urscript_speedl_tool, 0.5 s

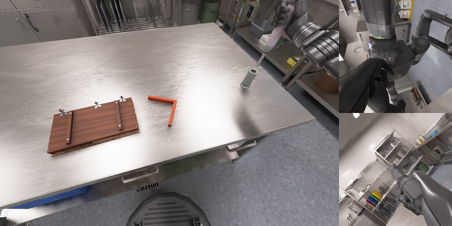R 333 164 555, -81 -5 59, 59 -15 80, 0, tips 65 95 80, 22 34 65, 5 31 59, -11 28 54, -27 36 69. L -309 198 51, 78 57 26, -32 0 95, 39, tips 15 -10 116, 15 -84 116, 6 -43 74, -10 -41 66, -22 -39 59. Base. Camera 490, 1 81 58, 100 -1 0

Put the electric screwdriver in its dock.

speedl(in_tool([-0.011, -0.001, -0.001, 0.00, 0.00, 0.00]), a=5) # right
rq_move(255) # right
set_thumb([0.000, 0.000, 0.000]) # right
set_index([0.000, 0.000, 0.000]) # right
set_middle([0.000, 0.000, 0.000]) # right
set_ring([0.000, 0.000, 0.000]) # right
set_little([0.000, 0.000, 0.000]) # right
speedl(in_tool([0.000, 0.000, 0.000, 0.00, 0.00, 0.00]), a=5) # left
rq_move(151) # left
set_thumb([0.000, 0.000, 0.000]) # left
set_index([0.000, 0.000, 0.000]) # left
set_middle([0.000, 0.000, 0.000]) # left
set_ring([0.000, 0.000, 0.000]) # left
set_little([0.000, 0.000, 0.000]) # left
set_base([0.000, 0.000, 0.000])
